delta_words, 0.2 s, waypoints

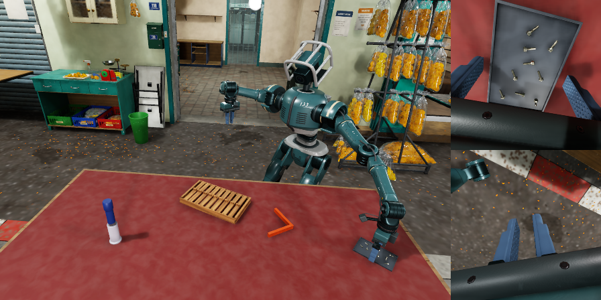R 43 590 1490, 0 100 0, -83 0 -55, 20. L 642 843 767, 0 100 0, 68 0 73, 110. Base. Camera 1625, 1 47 88, 100 -3 0

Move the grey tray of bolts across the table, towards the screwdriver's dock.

L left 1 down 4 near 1 tipaway 0
